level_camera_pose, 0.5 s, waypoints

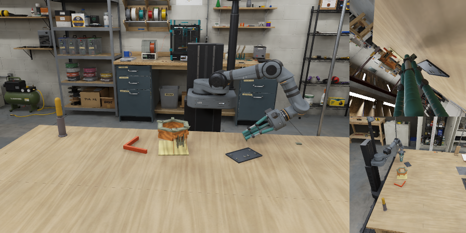R 374 541 1252, -87 50 -2, 50 87 1, 19. Base. Camera 595, 0 33 94, 100 0 0
R593635563413550498550587501019 B500500500

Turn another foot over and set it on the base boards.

R586639561405527487527596504016
